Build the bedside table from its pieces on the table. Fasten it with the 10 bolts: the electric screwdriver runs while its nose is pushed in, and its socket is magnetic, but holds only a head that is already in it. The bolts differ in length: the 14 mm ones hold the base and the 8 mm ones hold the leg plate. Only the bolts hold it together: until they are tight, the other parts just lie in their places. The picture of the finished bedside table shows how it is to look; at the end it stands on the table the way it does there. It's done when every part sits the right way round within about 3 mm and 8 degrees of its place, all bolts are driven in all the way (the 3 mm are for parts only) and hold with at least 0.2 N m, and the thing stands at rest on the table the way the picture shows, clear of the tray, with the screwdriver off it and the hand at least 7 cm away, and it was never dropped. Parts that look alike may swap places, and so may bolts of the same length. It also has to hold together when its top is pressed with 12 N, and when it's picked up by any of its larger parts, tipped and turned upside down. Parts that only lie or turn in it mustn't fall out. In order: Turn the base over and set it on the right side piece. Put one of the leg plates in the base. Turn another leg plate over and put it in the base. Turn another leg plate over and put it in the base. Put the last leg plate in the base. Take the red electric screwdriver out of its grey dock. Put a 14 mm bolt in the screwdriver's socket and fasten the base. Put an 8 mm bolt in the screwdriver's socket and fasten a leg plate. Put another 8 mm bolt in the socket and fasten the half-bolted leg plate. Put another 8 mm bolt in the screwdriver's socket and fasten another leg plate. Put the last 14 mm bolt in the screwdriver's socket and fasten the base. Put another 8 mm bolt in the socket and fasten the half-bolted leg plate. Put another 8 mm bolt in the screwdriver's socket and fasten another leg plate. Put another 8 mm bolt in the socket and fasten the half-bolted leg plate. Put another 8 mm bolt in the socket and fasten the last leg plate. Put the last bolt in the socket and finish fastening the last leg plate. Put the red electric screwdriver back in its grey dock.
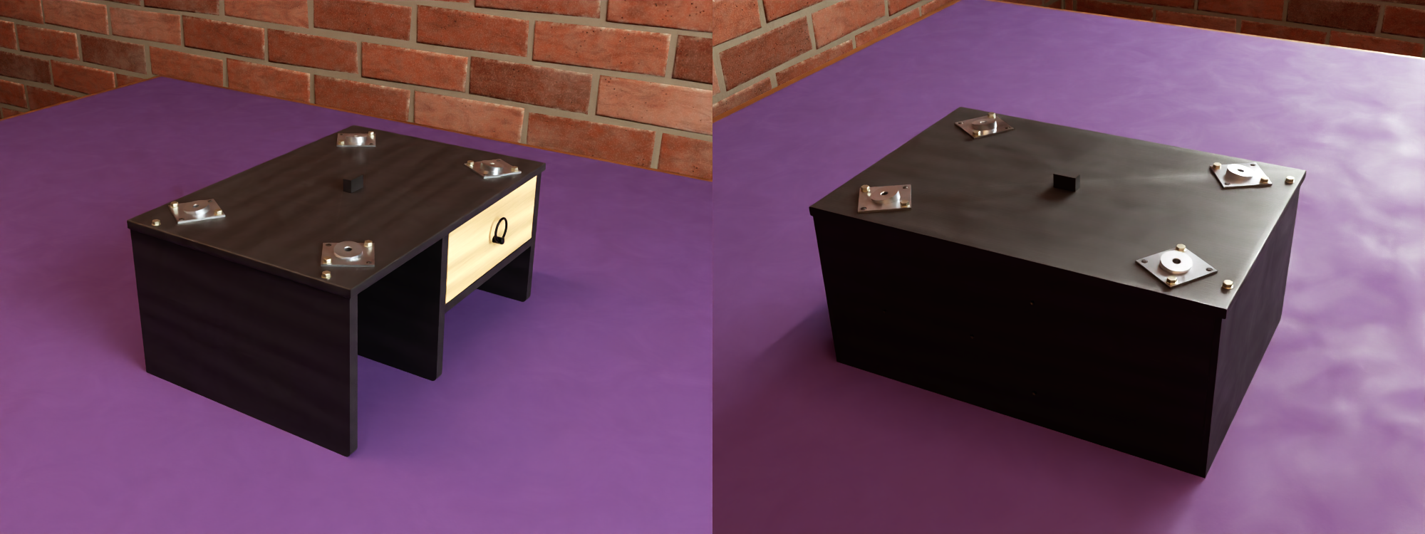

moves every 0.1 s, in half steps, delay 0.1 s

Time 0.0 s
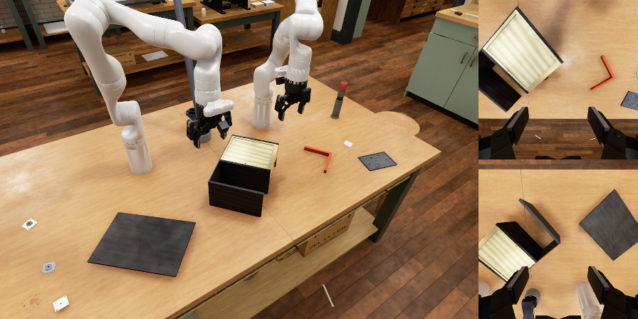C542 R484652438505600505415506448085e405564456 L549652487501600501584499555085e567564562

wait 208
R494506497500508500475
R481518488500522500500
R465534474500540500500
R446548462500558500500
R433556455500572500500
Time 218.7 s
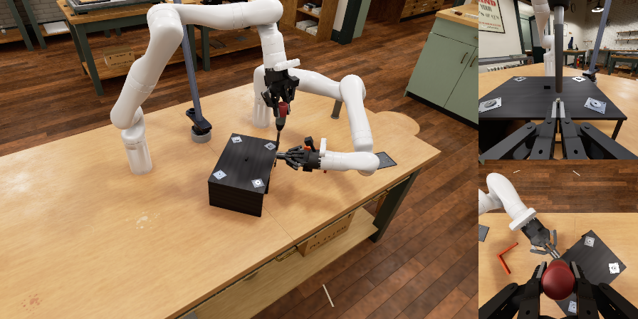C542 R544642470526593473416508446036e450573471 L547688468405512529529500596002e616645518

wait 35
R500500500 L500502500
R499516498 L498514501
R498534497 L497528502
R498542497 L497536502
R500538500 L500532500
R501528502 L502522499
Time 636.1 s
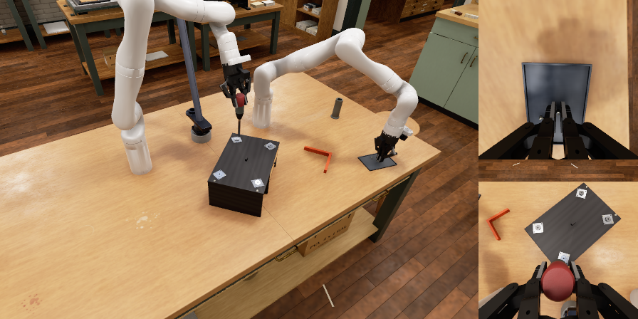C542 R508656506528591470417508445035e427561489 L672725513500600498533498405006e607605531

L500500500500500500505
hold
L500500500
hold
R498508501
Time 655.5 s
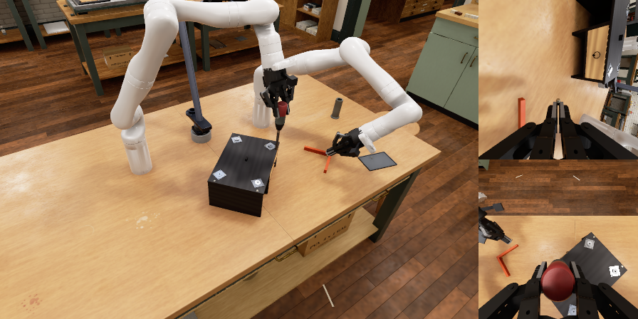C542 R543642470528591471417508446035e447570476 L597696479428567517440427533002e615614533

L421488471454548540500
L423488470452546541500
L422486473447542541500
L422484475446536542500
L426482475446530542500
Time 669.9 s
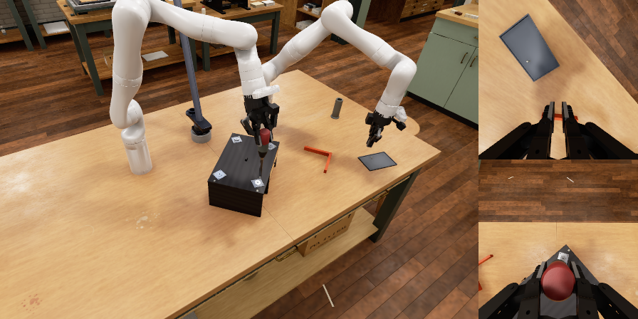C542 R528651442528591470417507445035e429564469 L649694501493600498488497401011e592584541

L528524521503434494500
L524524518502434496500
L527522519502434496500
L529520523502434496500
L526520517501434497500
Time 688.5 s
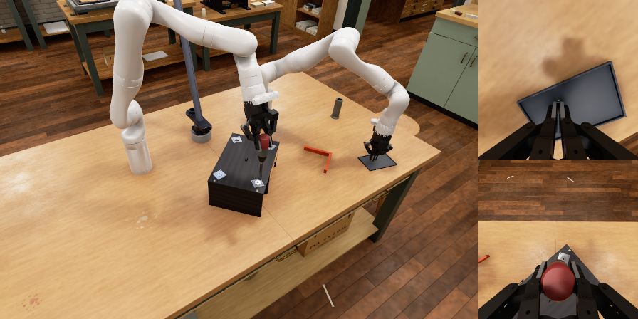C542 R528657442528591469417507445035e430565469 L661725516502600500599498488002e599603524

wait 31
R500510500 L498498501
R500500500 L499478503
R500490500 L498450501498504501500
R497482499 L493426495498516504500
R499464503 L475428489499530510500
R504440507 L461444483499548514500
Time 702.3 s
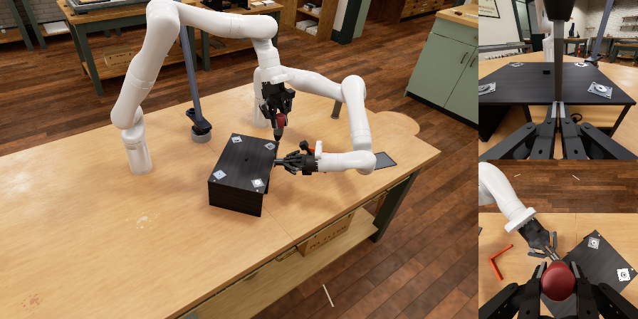C542 R543655470528591469416507445035e448571477 L546696469407524528529500596002e619647521

R500510500
R500512500
hold
R500510500 L498496501502500503500
L498496501503500510500
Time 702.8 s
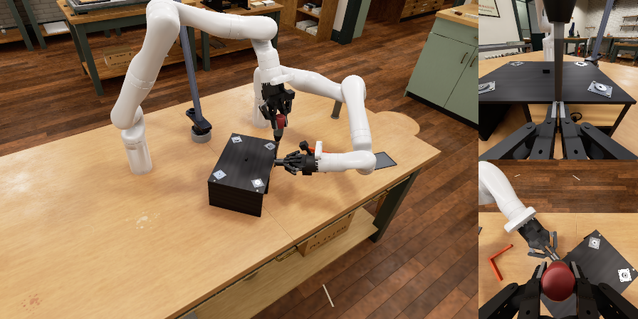C542 R543655470528591469417507445035e448571477 L546696469407524528529499596002e619648521

L497498499503500514500
R502510499 L497498499504500519500
L497498499505500520500
R503510498502500499500 L498500501506500519500
R503510498 L498498501504500516500
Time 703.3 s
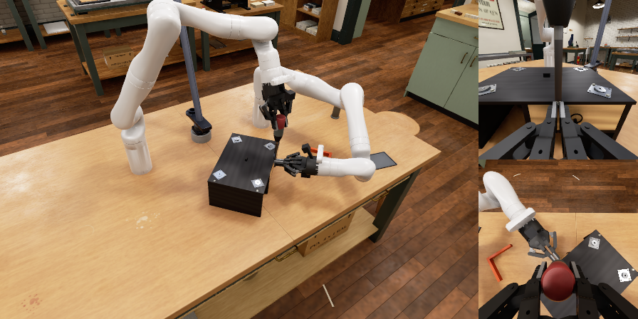C542 R544656470528591469416507445035e449571477 L546697469405509529529500596002e619658519

hold
R503506501
R501498502
R501494502
hold
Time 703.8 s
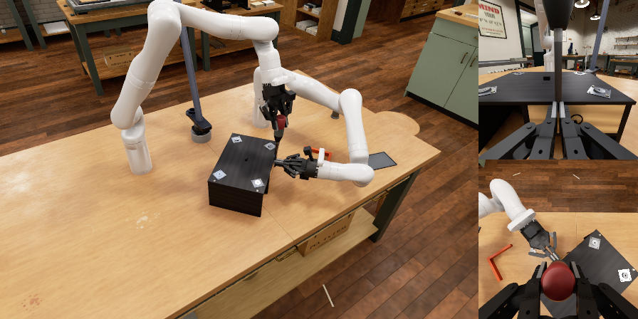C542 R544655470527591469416507446035e449571477 L546697469404505529529500596002e619661519

R501498502
hold
hold
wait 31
L499500498500500500512
hold
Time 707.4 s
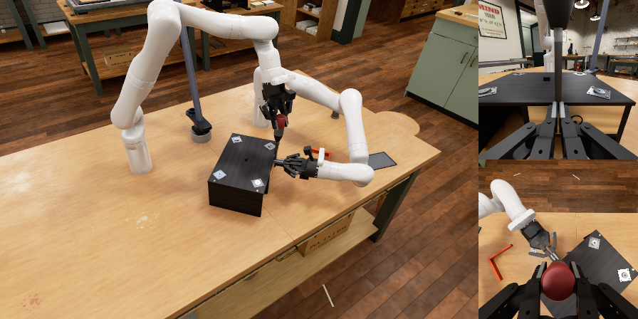C542 R544655470528591469416507445035e449571477 L546697469404505529529500596003e619661519

hold
hold
R499492498 L510500497500494500500
R500480500 L527500491500486500500
R498468497 L551496489500474500500
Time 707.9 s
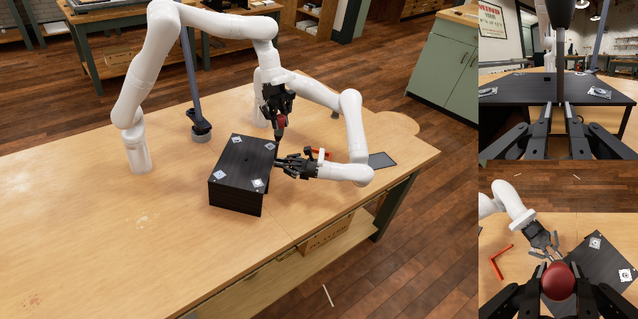C542 R544655470528591469417507445035e448571477 L548697468404505526527500596018e620661521

R493462488 L569490493500466500500
R483468466 L580478508500466500500
R467480441 L578464527500472500500
R455494424 L570452546502478499500
R453496421 L561442555500484500500
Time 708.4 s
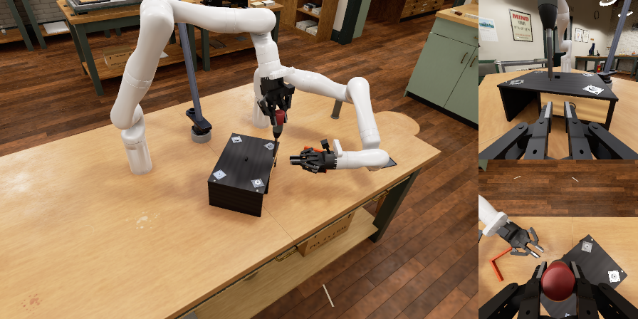C542 R539648461528591469416507446035e440567474 L566691472400505501501500600018e633653545

R453494421 L553440562500490500500
R451492417 L553442564500490500500
R451494417 L554444563500490500500
R455502424 L552450560500492500500
R467514445 L542458550500494500500
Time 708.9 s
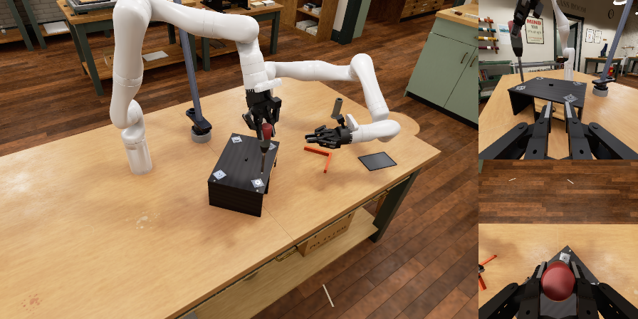C542 R527647439528591470417508445035e426564469 L581676489401505489489500599018e637639569

R483526470 L531468538500494500500
R496524493 L517480522
hold
L501498502
hold
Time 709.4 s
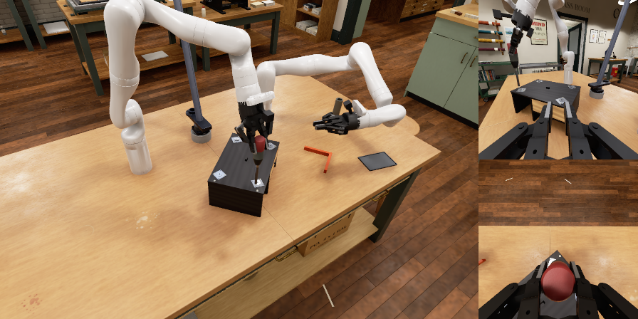C542 R523652433528591469417507445035e425564468 L587669496401506486486500599018e637635576

hold
hold
hold
hold
hold
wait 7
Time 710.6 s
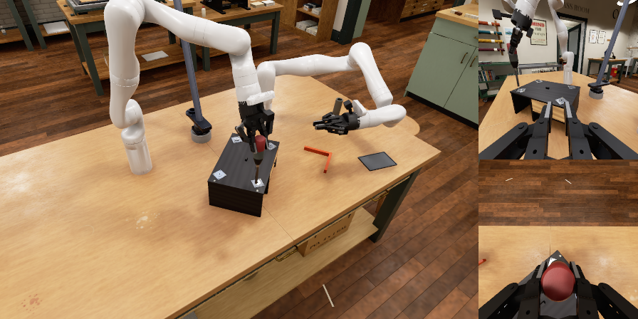C542 R523652433528591469417507445035e425564468 L587670496401506486486500599018e637635576

hold
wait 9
R497502499
R497506499
R496508498
R497506499
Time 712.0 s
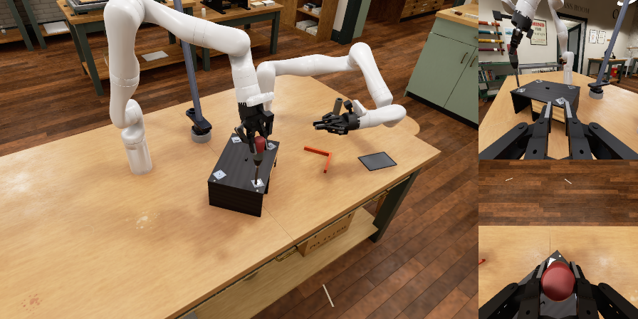C542 R523653433528591469417507445035e425564468 L587669496401506486486500599018e637635576

R498506501
R501504502
R501504502
R500506500
R500504500
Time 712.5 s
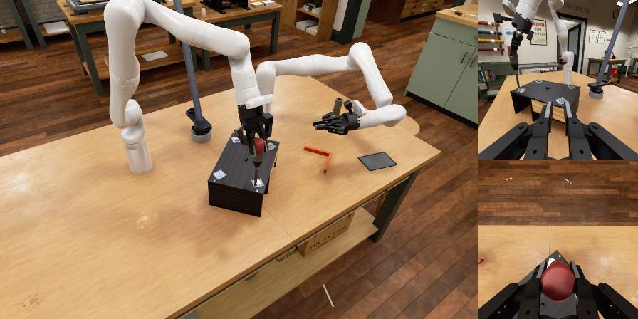C542 R523655433528591469417508445035e425564468 L587669496401506486486500599018e637635576

R500504500
R500506500
R500508500
R500510500
hold
hold
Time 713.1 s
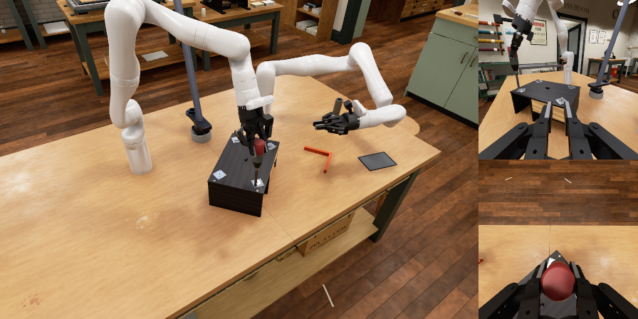C542 R523655433528591469417507445035e426564467 L587669496401506486486500599018e637635576

hold
R498510501
hold
hold
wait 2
R500510500
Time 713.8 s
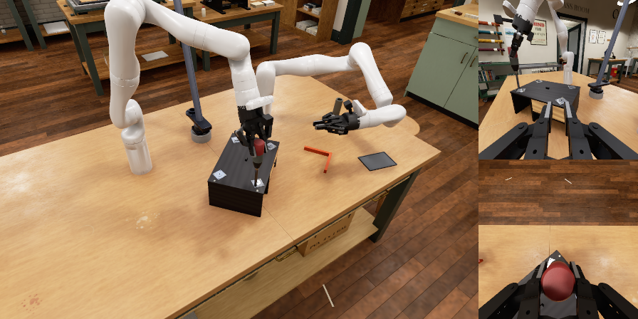C542 R523655433528591469417507445035e426564468 L587669496401506486486500599018e637635576

hold
hold
hold
R497510499
hold
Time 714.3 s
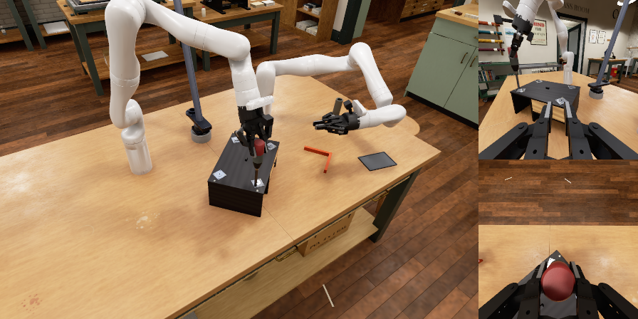C542 R523656433528591469417507445035e426564468 L587669496401506486486500599018e637635576

R499510498
R500510500
hold
hold
R500510500
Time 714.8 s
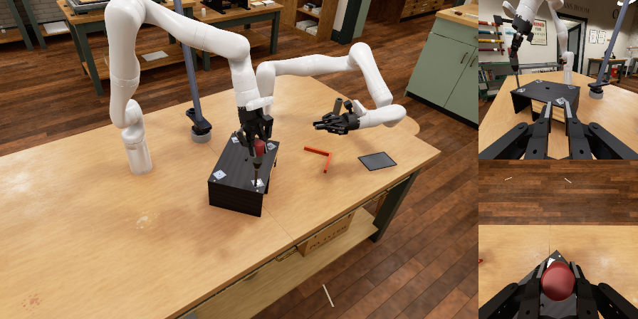C542 R523656433528591469417507445035e426564468 L587669496401506486486500599018e637635576

hold
hold
hold
hold
R499510498
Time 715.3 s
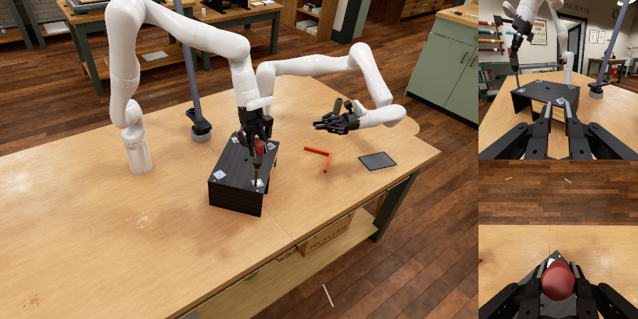C542 R523656433528591469417507445035e426564467 L587669496401506486486500599018e637635576

hold
R498510501
R498512501
hold
hold
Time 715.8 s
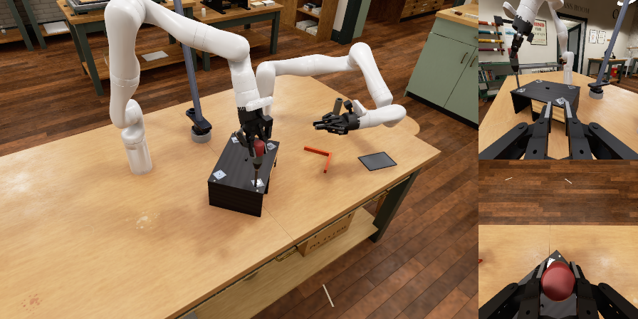C542 R523656433529591469417507445035e426564468 L587669496401506486486500599018e637635576

R499510498
hold
hold
hold
R500512500
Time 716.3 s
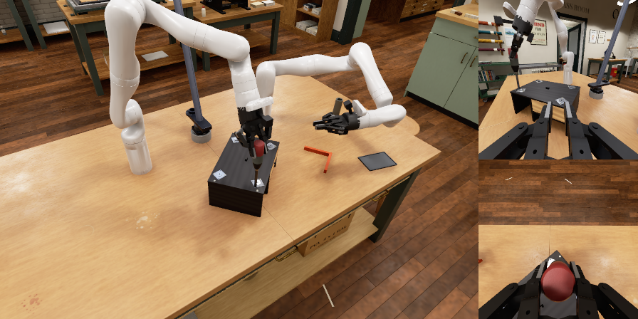C542 R523656433528591469417507445035e426564468 L587669496401506486486500599018e637635576

hold
hold
R498512501
hold
hold
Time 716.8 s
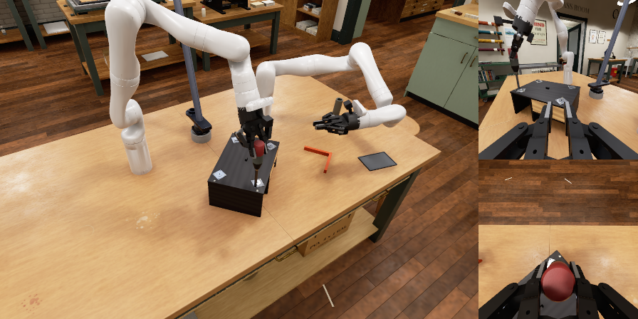C542 R523657433528591469417507445035e426564468 L587669496401506486486500599018e637635576

R500512500
hold
hold
R500514500
hold
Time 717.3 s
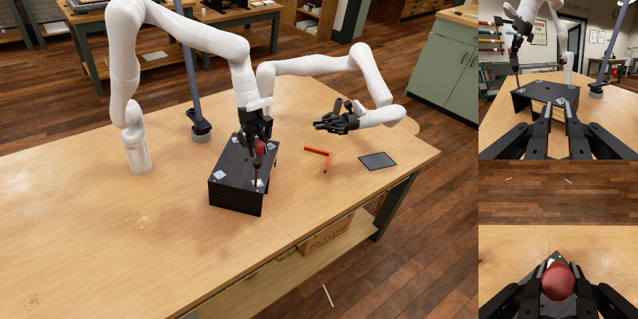C542 R523657433528591469417507445035e426564467 L587669496401506486486500599018e637635576

hold
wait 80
R498510501 L500498500503500501540
R497502499 L493492499518498499540
R497490499 L487484498535496496539
R497478499 L480478497550496495500
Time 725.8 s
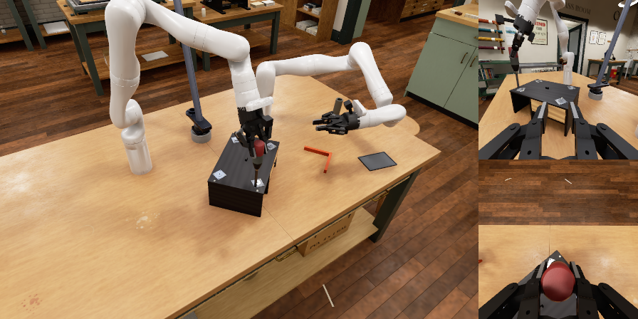C542 R523656433528591469417508445035e426564468 L585668495401508486485487598060e636630575

R497464502 L478476498558496493500e461410472
R501444518497494499500 L477474499561496493500
R507442537497488495500 L478474501561496493500
R517460566493478492500 L476478502558494493500
R523480590491470489500 L475476500558494493500
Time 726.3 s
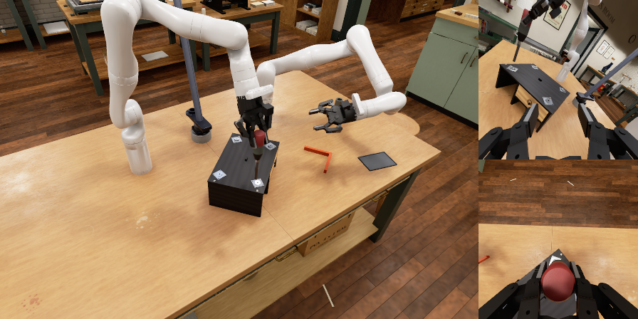C542 R524645438532590470420509440035e420561472 L580663494402519489480442579060e625609568

R525498605490466487500 L479478500558494493500
R522496605489466485500 L479476500556494494500
R521498606492464486500 L481476499554490490500
R519498607492464486500 L479478500554486490500
R518498605490464487500 L478478501553484488500
